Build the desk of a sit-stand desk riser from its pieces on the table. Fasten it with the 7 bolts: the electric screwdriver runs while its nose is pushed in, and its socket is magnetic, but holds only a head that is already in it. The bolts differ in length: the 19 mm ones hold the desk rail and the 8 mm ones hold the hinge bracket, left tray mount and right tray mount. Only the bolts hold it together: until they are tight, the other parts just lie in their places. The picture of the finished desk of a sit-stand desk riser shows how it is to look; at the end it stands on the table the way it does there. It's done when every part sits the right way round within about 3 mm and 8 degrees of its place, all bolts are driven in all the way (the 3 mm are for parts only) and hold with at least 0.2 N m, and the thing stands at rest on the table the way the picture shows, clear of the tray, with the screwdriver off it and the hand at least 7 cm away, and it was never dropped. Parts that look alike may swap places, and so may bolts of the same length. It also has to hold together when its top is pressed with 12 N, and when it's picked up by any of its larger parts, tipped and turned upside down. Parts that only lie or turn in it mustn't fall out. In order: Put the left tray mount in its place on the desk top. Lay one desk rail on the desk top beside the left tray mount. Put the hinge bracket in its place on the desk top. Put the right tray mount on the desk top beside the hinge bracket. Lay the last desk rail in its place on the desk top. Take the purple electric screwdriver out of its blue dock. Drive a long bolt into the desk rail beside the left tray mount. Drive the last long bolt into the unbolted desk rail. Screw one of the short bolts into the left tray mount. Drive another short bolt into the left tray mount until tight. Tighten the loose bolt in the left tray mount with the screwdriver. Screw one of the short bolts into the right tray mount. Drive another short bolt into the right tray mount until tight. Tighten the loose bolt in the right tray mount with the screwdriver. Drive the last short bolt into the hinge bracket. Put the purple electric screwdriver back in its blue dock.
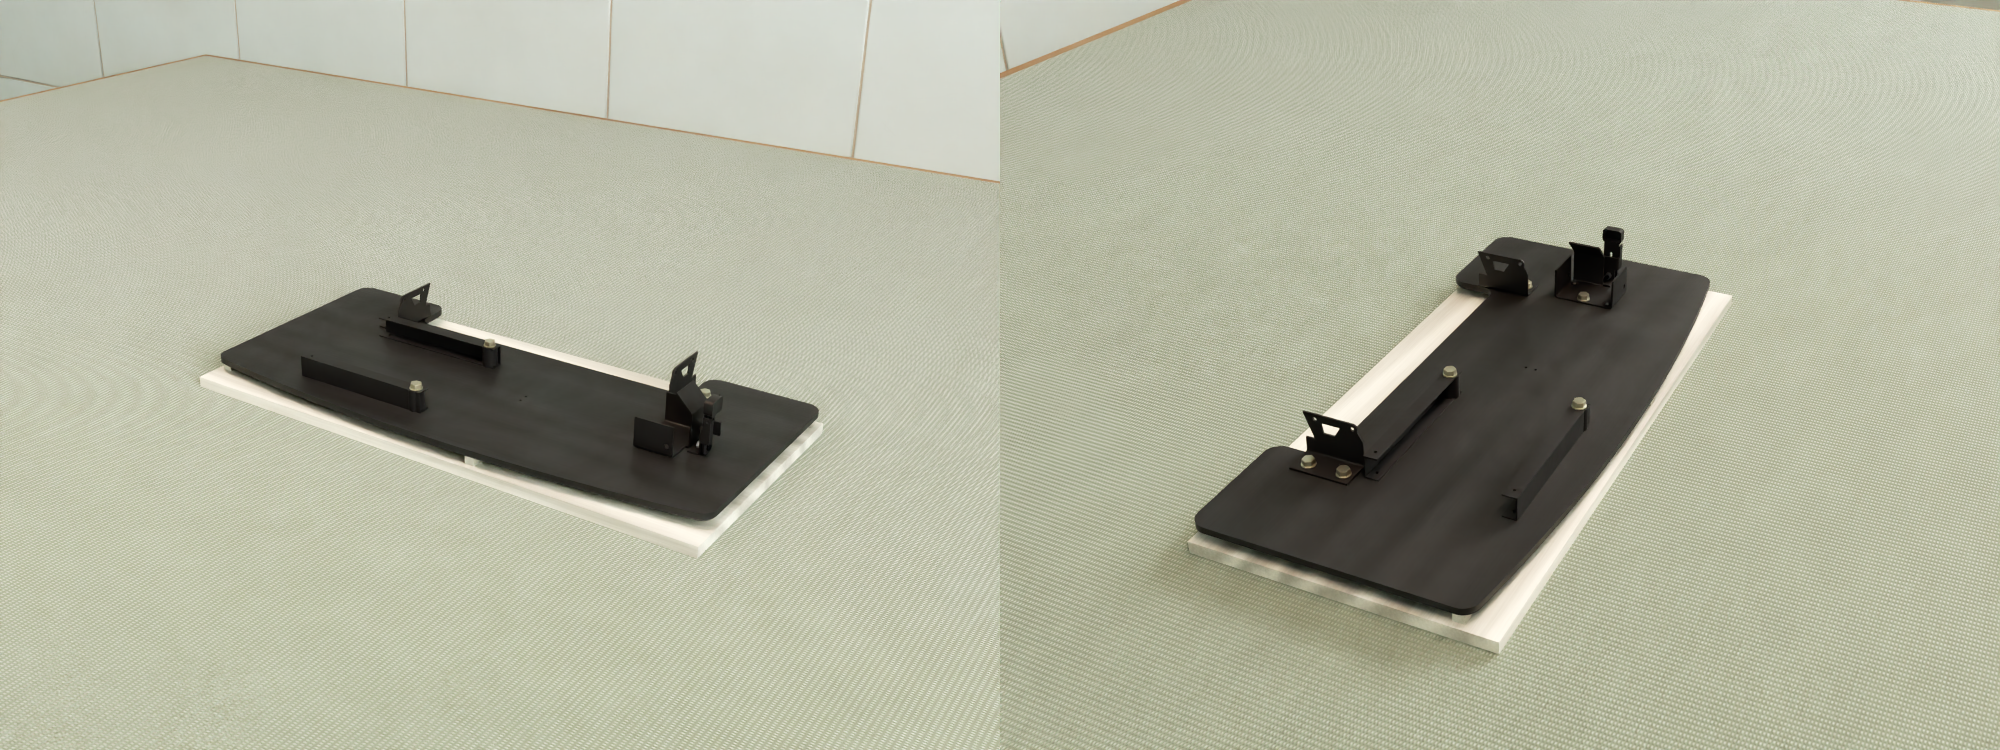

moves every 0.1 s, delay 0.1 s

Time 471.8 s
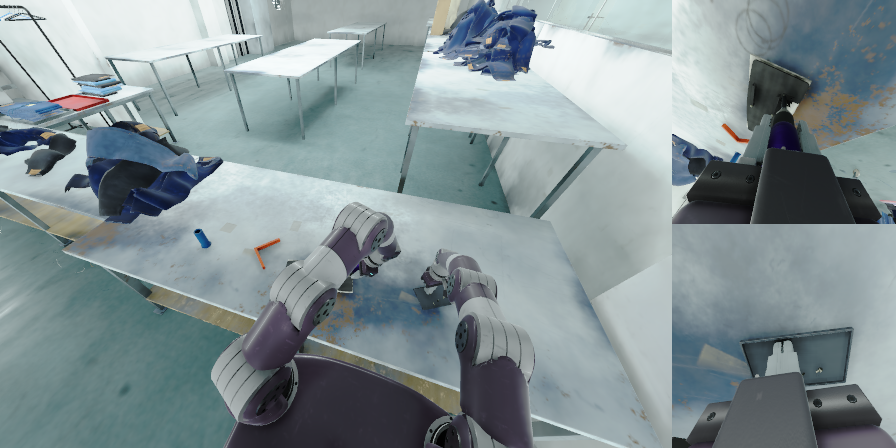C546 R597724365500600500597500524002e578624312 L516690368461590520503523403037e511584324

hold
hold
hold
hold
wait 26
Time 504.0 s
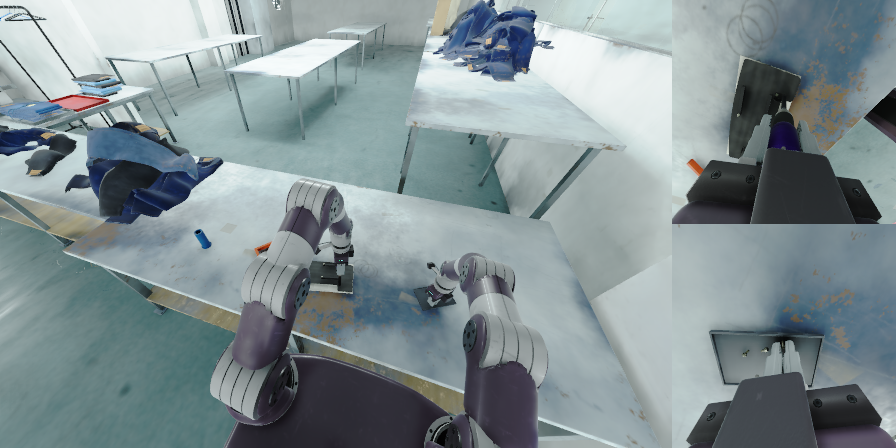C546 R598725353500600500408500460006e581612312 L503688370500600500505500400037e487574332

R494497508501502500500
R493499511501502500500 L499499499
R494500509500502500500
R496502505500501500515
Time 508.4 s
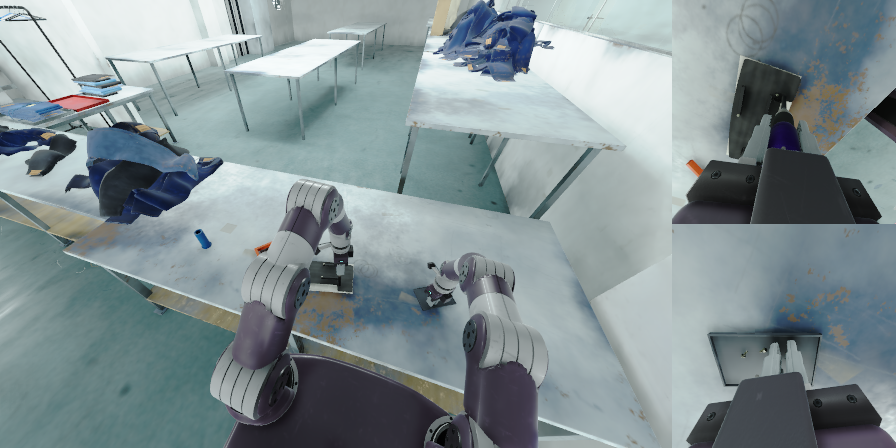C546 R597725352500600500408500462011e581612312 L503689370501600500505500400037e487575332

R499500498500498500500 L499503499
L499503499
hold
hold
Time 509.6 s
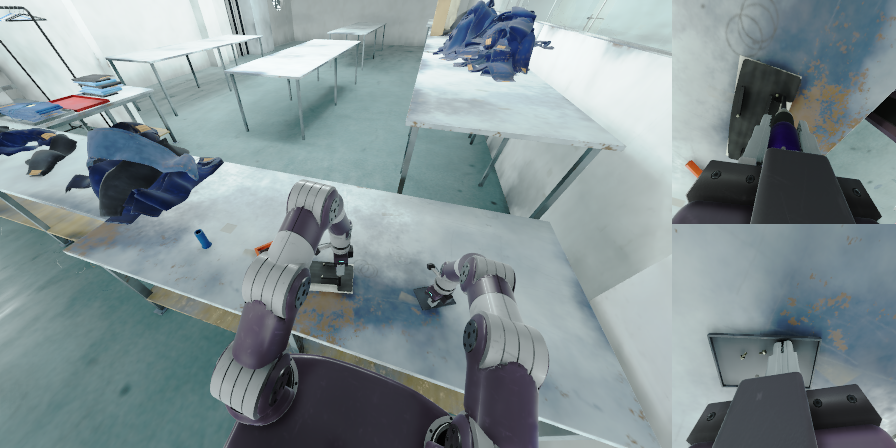C546 R597725352500600500409500459002e581612312 L503690370500600500505500400037e488575333

L499502499
hold
L499503499
hold
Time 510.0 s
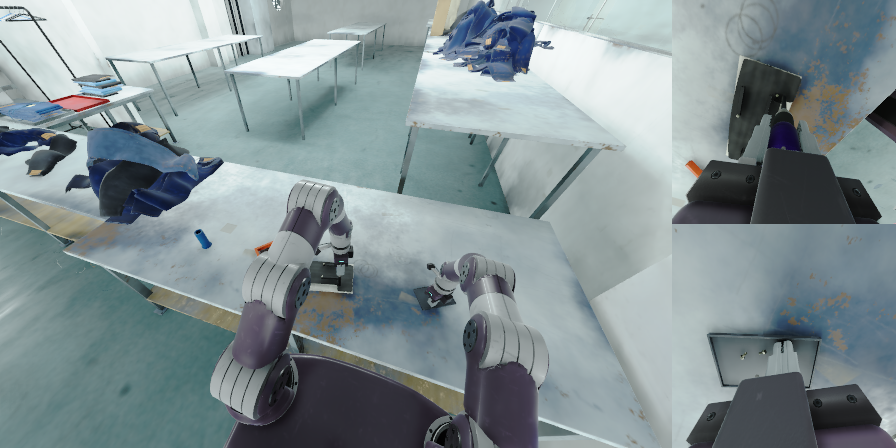C546 R597725352500600500409500459002e581612312 L503690370501600500505500400037e488576333

hold
hold
hold
hold
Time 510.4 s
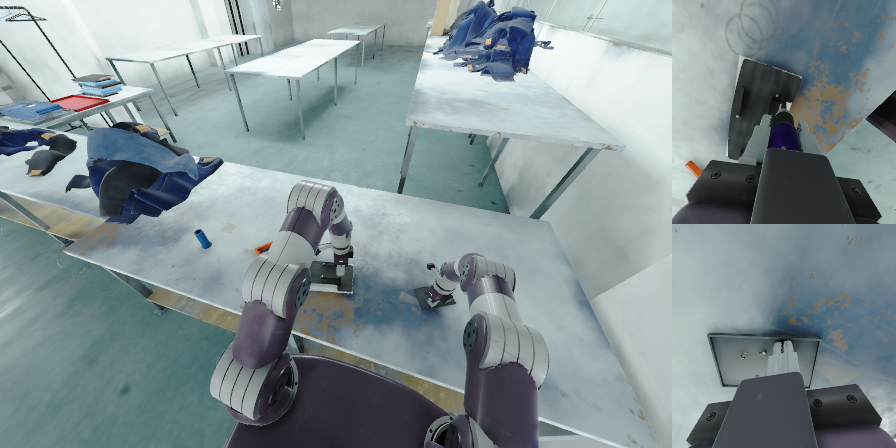C546 R597725352500600500409500459002e581612312 L503690370501600500505500400037e488576333

hold
hold
hold
L499503499
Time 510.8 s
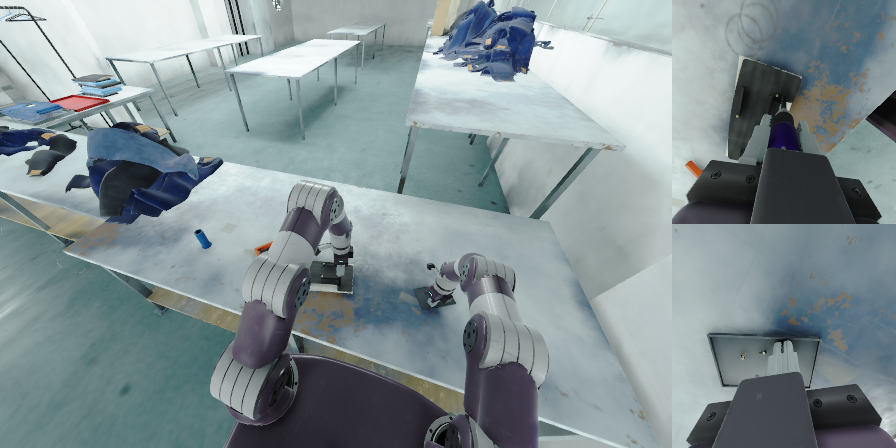C546 R597725352500600500409500459002e581612312 L503690370501600500505500400037e488576333

hold
hold
hold
hold
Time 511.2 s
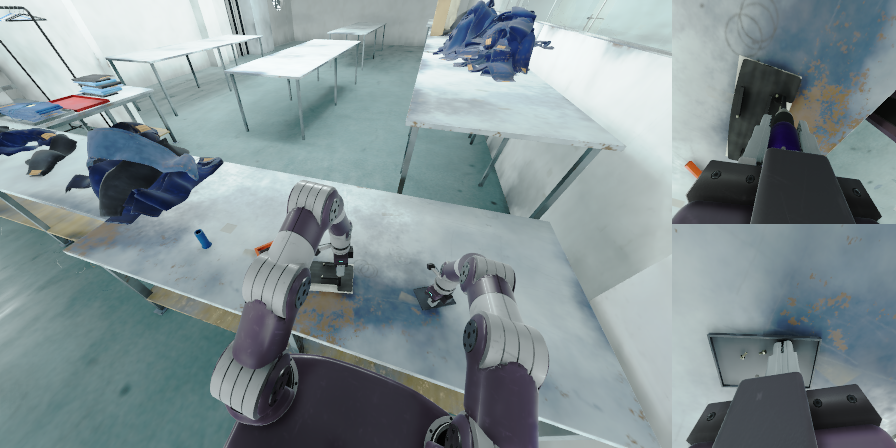C546 R597725352500600500409500459002e581612312 L503690370501600500505500400037e488576333

hold
L500502499
hold
hold
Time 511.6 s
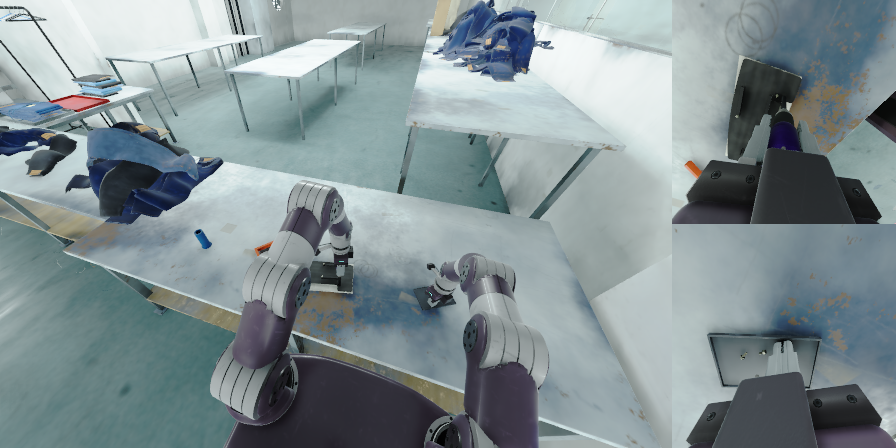C546 R597725352500600500409500459002e581612312 L503690370500600500505500400037e488576333

hold
hold
hold
hold
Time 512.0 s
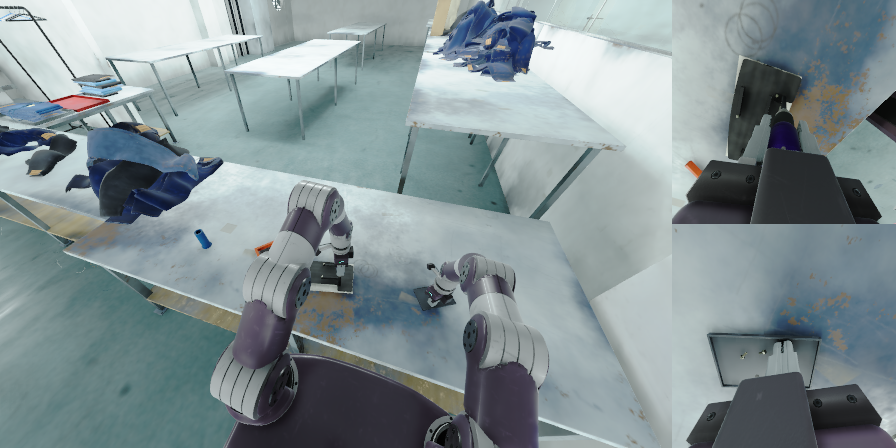C546 R597725352500600500409500459002e581612312 L503690370500600500505500400037e488576333

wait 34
L499500499
L500499499
L502499498501500502500
L505500497502500504500
L507500496502500505500
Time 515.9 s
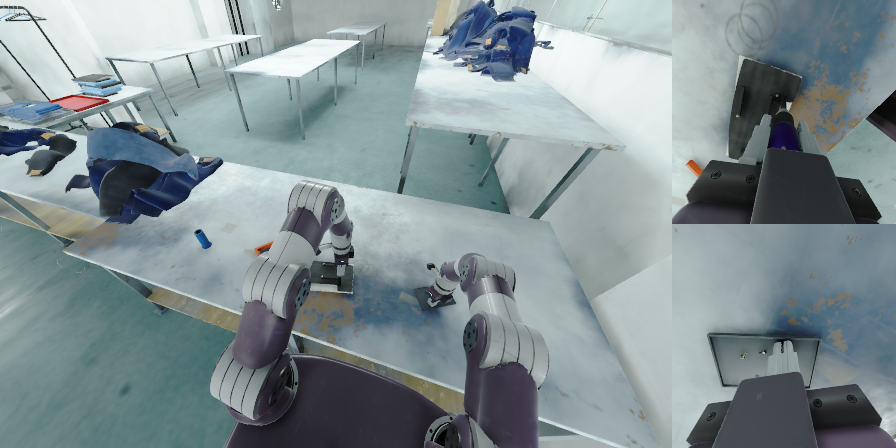C546 R597725351500600500409500459002e581612312 L504690370498600501505501400036e490575332

L508501495502500505500
L509501495502500505500
L509501495502501504500
L510502494502501504500
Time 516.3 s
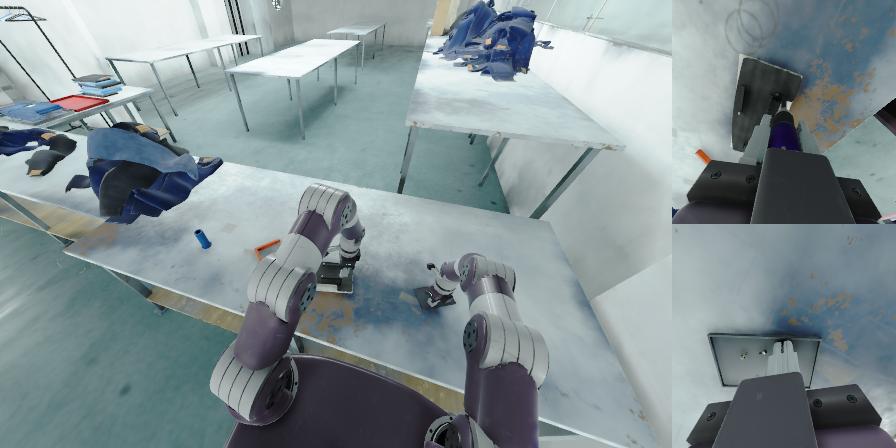C546 R597725351500600500409500459002e581612312 L507690369486599505505506400037e496576329

L511502494503500505500
L511503493504500505500
L511503493504500505500
L511503492504500506500
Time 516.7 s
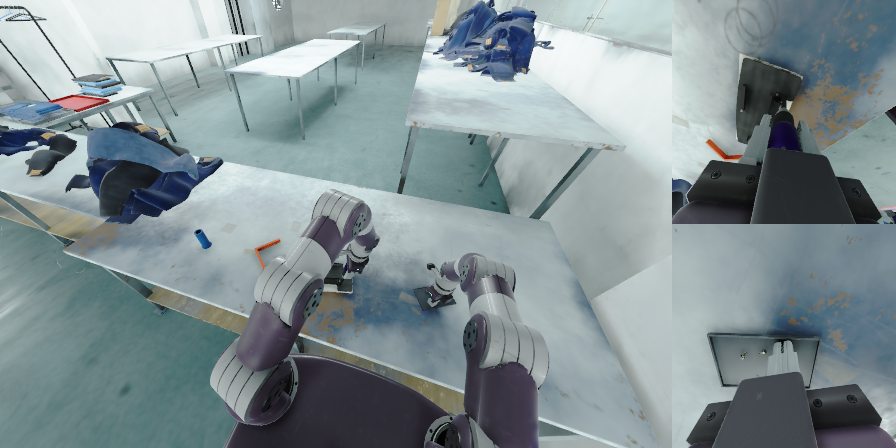C546 R597725351500600500409500459002e581612312 L510691367476597511503512401037e501578327

L511503492504500506500
L510503492504500506500
L508501493503500505500
L506499495502500503500
